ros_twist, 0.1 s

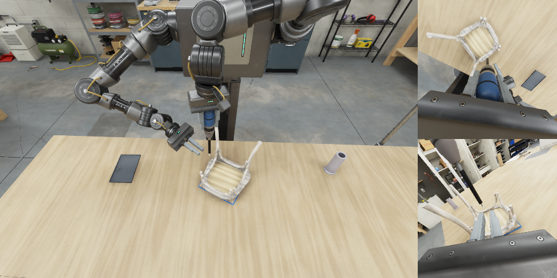R 443 -89 133, 56 80 -20, 78 -59 -21, 12. L 464 -45 297, -1 -1 -100, 29 -96 0, 35. Base. Camera 910 -15 713, -67 -5 -74, -5 100 -2

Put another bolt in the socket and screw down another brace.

right_twist: {linear: {x: 0.011, y: -0.130, z: -0.032}, angular: {x: 0.48, y: 1.53, z: -0.42}}
right_gripper: {position: 0.012}
left_twist: {linear: {x: 0.102, y: 0.027, z: -0.095}, angular: {x: 0.01, y: 0.00, z: 0.32}}
left_gripper: {position: 0.000}
cmd_vel: {linear: {x: 0.000, y: 0.000}, angular: {z: 0.00}}
